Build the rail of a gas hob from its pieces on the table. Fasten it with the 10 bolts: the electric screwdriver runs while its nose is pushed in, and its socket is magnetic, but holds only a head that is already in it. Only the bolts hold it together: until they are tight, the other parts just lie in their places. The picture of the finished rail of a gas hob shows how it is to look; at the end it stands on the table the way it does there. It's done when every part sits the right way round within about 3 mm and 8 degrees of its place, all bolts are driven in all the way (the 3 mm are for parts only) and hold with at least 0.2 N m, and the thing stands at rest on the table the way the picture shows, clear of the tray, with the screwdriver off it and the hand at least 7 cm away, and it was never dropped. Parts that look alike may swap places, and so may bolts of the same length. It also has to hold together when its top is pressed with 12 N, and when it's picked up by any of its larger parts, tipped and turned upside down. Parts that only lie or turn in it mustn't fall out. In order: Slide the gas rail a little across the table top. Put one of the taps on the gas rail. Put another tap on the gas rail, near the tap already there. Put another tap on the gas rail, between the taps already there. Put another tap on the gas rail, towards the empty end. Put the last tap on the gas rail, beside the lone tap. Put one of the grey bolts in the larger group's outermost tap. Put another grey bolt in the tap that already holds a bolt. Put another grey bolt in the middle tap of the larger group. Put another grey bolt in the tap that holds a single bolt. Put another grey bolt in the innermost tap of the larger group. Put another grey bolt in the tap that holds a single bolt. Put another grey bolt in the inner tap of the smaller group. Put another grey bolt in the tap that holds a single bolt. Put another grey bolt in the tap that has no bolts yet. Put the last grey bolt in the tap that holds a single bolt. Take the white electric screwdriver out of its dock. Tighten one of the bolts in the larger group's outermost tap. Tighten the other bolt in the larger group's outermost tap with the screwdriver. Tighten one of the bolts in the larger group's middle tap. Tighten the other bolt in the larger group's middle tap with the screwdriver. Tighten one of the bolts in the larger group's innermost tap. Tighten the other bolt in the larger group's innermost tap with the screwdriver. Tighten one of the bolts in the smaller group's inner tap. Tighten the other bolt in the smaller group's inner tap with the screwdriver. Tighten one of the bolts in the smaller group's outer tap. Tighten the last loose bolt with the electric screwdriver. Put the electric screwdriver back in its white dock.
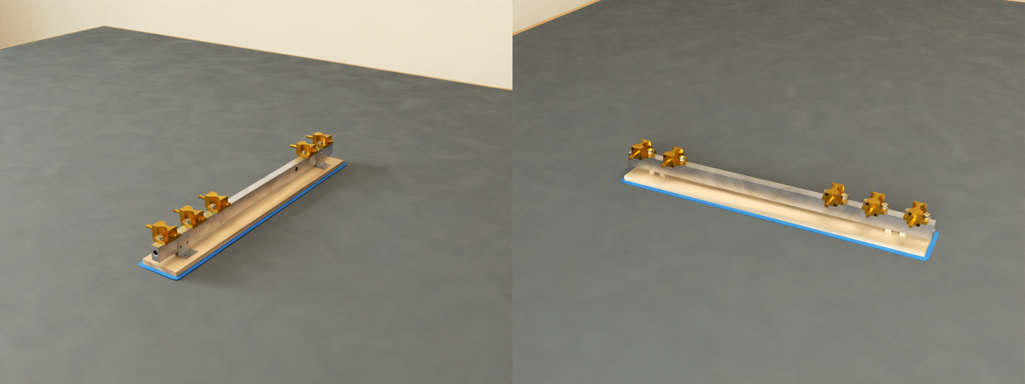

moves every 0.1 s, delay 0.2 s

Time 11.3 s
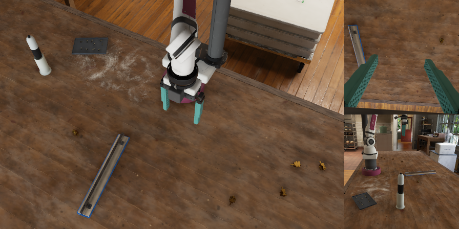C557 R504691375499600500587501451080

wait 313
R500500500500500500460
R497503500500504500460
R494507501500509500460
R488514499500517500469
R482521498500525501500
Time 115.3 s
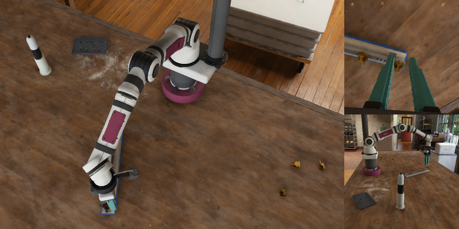C557 R456759339500600499533499406025

R551502504501453500500
R551502503501452500500
R549502504501452500500
R548502504501453499500
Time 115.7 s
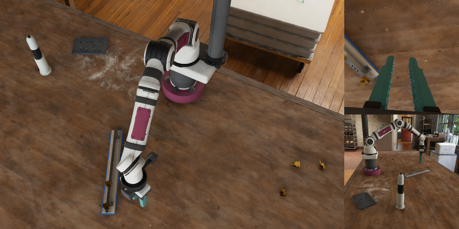C557 R480759341498600499591501458025

R548502504501453499500
R549503505500452500500
R550504505500452500500
R550504505501453500500
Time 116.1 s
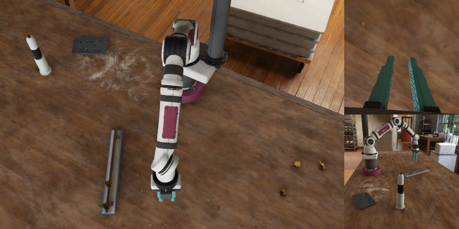C557 R498760342499600498598501520025

R550503504501453499500
R550503504500452499500
R549503505500453500500
R534502504500467500500
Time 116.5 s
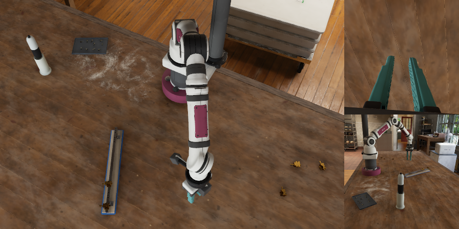C557 R520762344499600499560501580025

R514501501500487499500
hold
R500500500500500499500
hold
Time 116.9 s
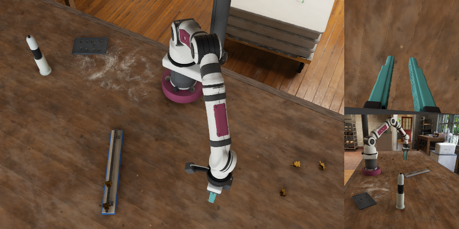C557 R529762345500600499534501594025

hold
hold
R501500500
R515500502500486500500
R535499505500466500500
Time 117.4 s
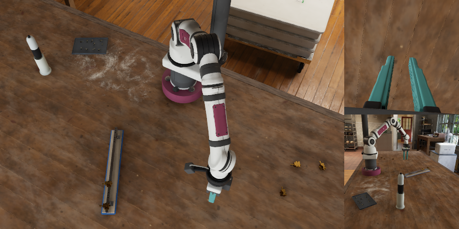C557 R529762345500600499534501594025

R546500506500455500500
R549502506500453500500
R549501505500453500500
R549499504500452500500
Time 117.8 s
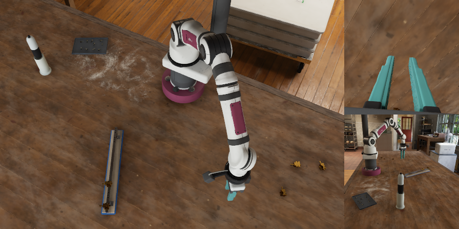C557 R547762347500600499474501597025

R549499505500452499500
R551500506500453499500
R550501505500454499500
R548503504500456499500
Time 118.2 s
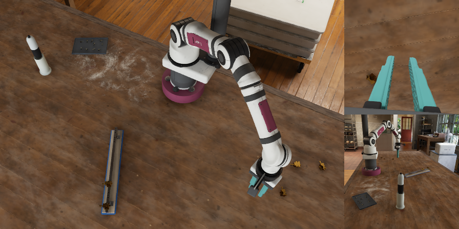C557 R569762350500600500417500555025

R540506503500463499500
R529508502500472499500
R518508501500483498500
R508507500499492498500
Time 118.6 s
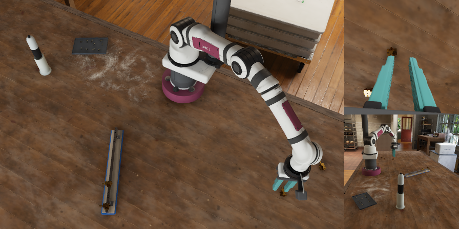C557 R586765352499600501400499502025

R503505499
R501502500500500500500
R500500500
hold
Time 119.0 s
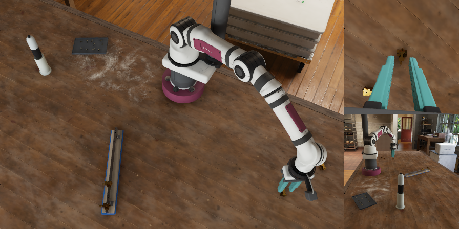C557 R588767352500600501400500495025

hold
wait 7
R500502500
R501505499
R500508499
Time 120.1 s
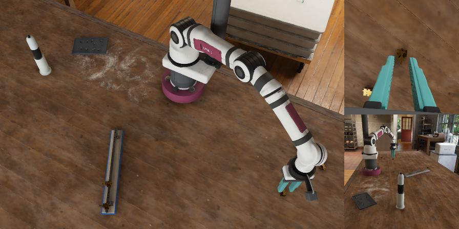C557 R588767352500600501400500495025

R499511500
R499510500
R500506499
R500503499
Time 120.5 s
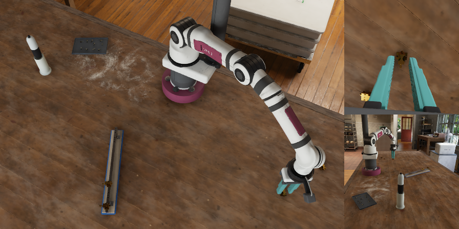C557 R588771352500600501400500495025

hold
hold
R500500500500500499475
hold
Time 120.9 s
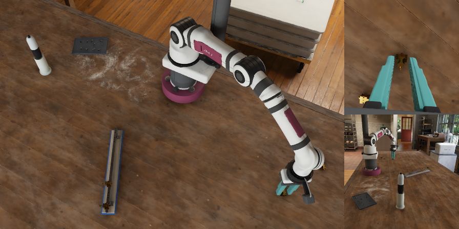C557 R588772351500600501400500495025

hold
hold
hold
hold
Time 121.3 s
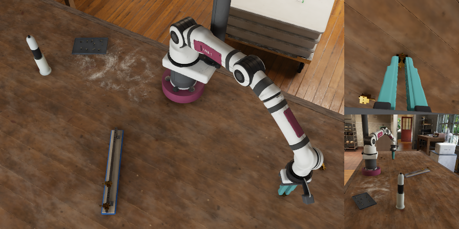C557 R588772351501600501400501495011

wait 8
R500498500
R500495500
R497490499500504500500
R492485499500509500500
R482485500500517501500
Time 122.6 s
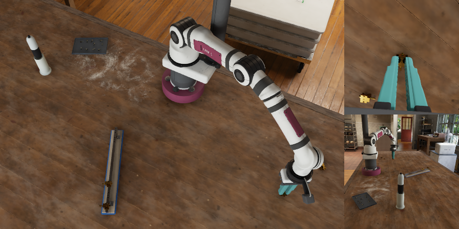C557 R588770351501600500400501496011

R472487499500526501500
R463491499501536500500
R456494499501543500500
R452496499501546501500
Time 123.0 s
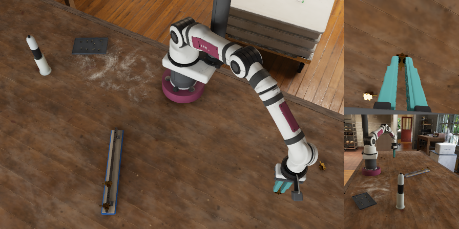C557 R579764351502600499404502528011

R450497499501546502500
R450498499501546501500
R451498499501546501500
R451499499501546501500
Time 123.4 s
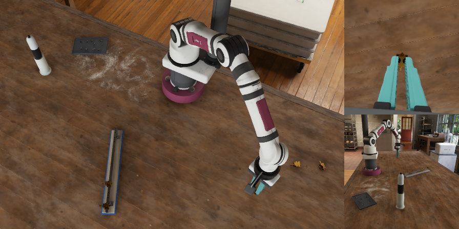C557 R558762350502600499443502582011

R449500498501547501500
R449500499501547501500
R450499500500546502500
R451498500500546502500
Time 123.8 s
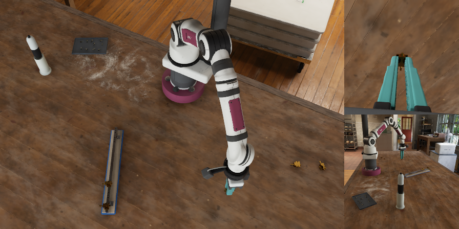C557 R536762349501600499510501599011

R452497499501547501500
R452498497501546500500
R452499497500545501500
R466499498500531501500
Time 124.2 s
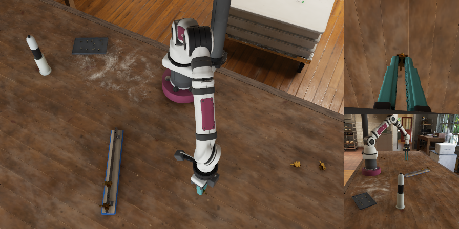C557 R515761349500600499572501569011

R486500499500512501500
hold
hold
hold
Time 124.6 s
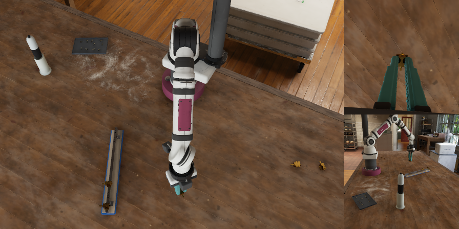C557 R504761348499600499592501539011

hold
R500500500500501500500
R486498500500514500500
R466496500500533500500
R454496500500543500500
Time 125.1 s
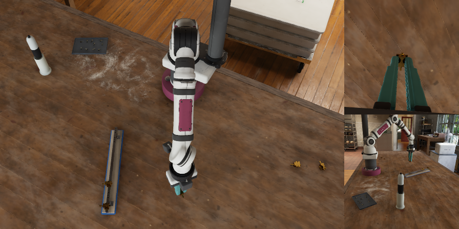C557 R503761348499600499593502536011

R452497499500546500500
R452497498500546500500
R451496498500546501500
R451497499500546501500
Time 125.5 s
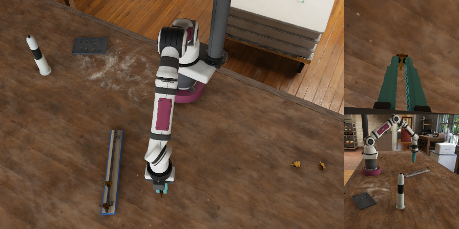C557 R484759348500600500596500473011

R452499499500546501500
R453499500500546501500
R454498501500544501500
R460500501500538501500
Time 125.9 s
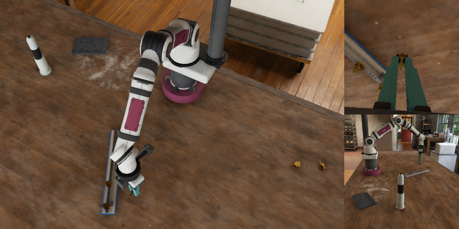C557 R463758348500600501556501417011

R468503500499531501500
R479504499499521501500
R489504499500511501500
hold
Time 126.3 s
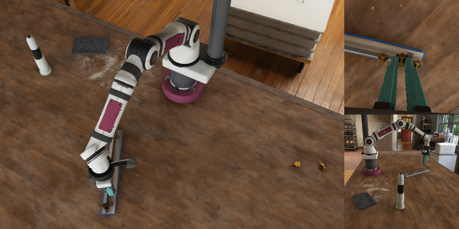C557 R447758348500600501505501400011

R499501499
hold
hold
hold
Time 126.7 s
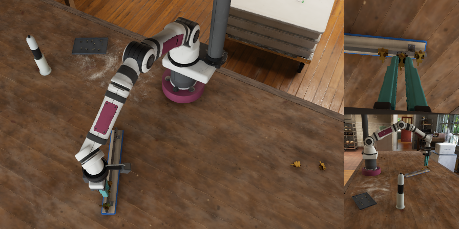C557 R445759348499600501500501400011

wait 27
R499502501500501500500
R499504501
R499508501
R500510501
R500509500
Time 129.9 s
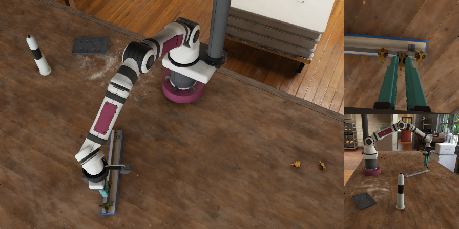C557 R445761348499600501499501400011

R500507499
R500505499
R501504499
R500503500
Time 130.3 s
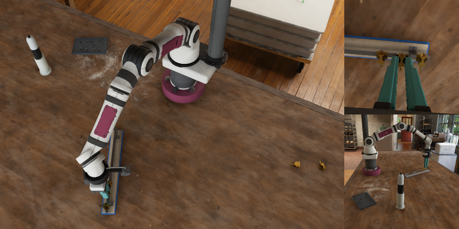C557 R445764348499600501499501400011

R500502501
R500502501
R500503501
hold
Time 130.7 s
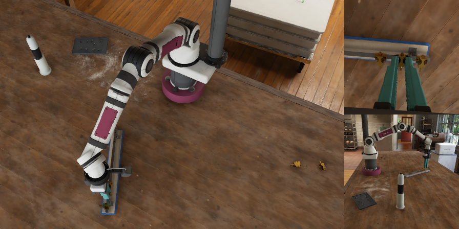C557 R445765348499600501499501400011

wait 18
R500503500502500500500
R500503500504500501500
R499503501503500501500
R499503501502500501500
hold
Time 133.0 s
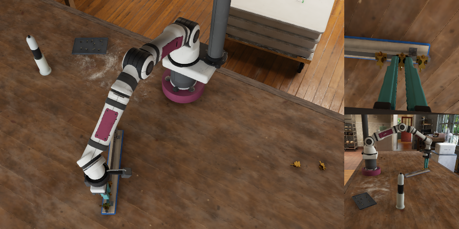C557 R445765348498600505499504400011

hold
R500503502
hold
R500503502500500500500
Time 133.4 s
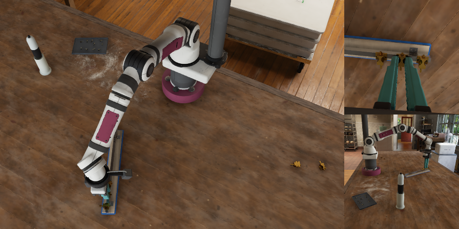C557 R445765348498600505499505400011

R499503502498500499500
R499503502498500499500
R500503501498500500500
R500503500
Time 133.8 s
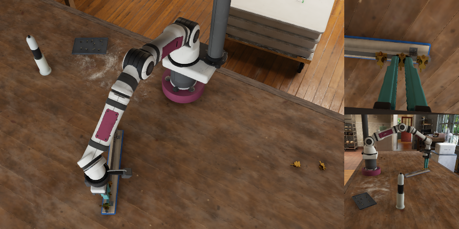C557 R445765348499600502499502400011

hold
hold
hold
hold
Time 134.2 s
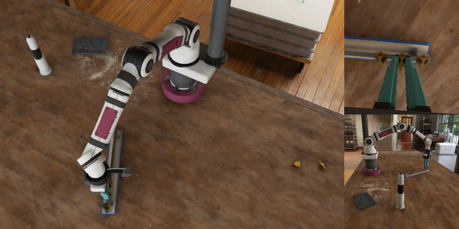C557 R445765348499600501499501400011

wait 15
R500502500500500499514
R500502499500500499507
R501501499
hold
hold
hold
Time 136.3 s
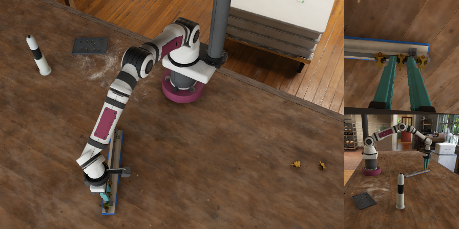C557 R445766348500600501499501400018

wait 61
R500499500
R499497501
R501493501
R504487501500499501500
R512485502501498502528
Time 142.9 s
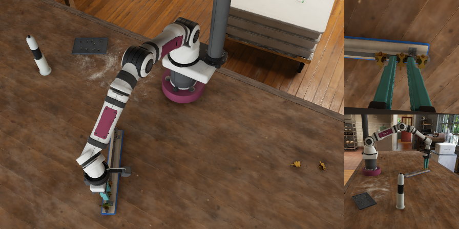C557 R445764348499600501499501400018

R521487505503496503500
R531492507503494505500
R540498508503492507500
R546501509504490508500
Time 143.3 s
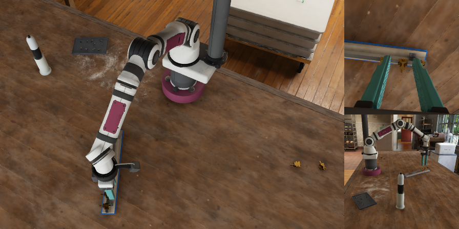C557 R454759350494600503505503400046

R547501509503489508500
R548501510502489507500
R548500510502489507500
R548500510501489508500
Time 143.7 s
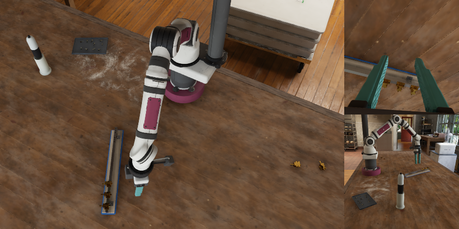C557 R474759354480598504520508402046

R547500510500489507500
R547501509500488507500
R549503509499488507500
R550504509498487506500
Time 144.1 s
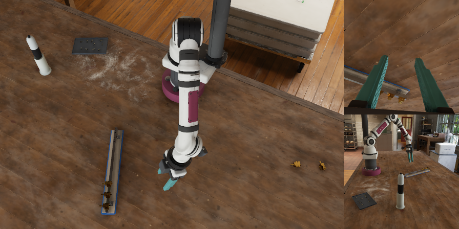C557 R495759358468595500536512407046

R548504510497487505500
R547503510497487505500
R548502510497487505500
R548503510496486504500
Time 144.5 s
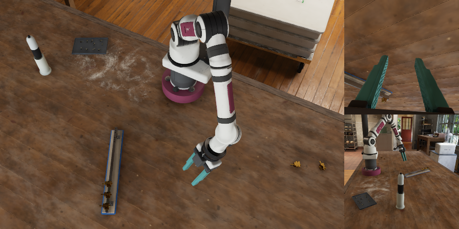C557 R516760362459591488552512415046

R548504511496486504500
R548504511496486503500
R549503511495485502500
R549502511495485502500
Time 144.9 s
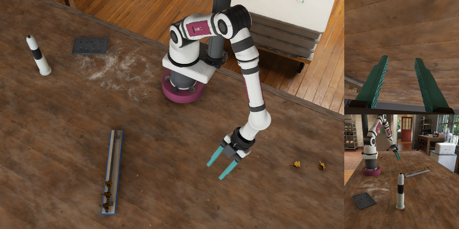C557 R537761367457586473568511427046

R550500510495485501500
R549499509495485500500
R548500509496484500500
R547501508496484500500
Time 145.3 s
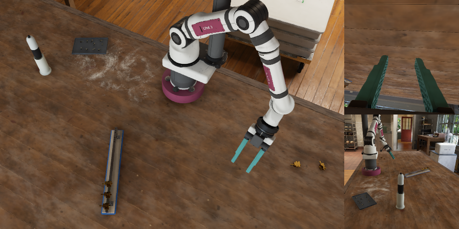C557 R558761371463582457582508444046

R547502508496483499500
R549503508496483498500
R550504508496483498500
R548505507497484498500
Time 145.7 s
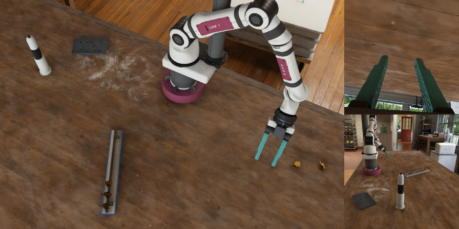C557 R579762375475579444594505465046

R545506506497484498500
R539507505498486498500
R530508503499490498500
R519507500499493498500
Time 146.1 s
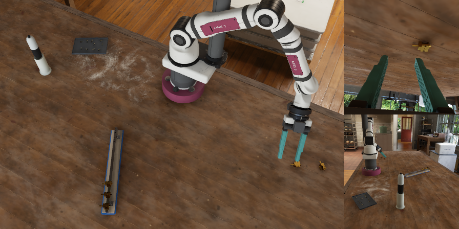C557 R598765378490577437599502487046

R509507498
R503505498
hold
hold
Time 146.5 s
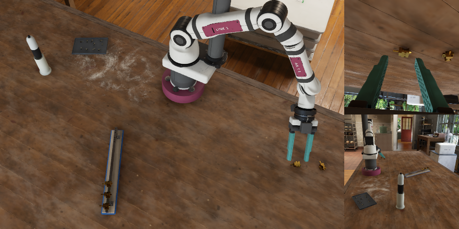C557 R603767378495576436600501493046

R500500499
hold
hold
hold
hold
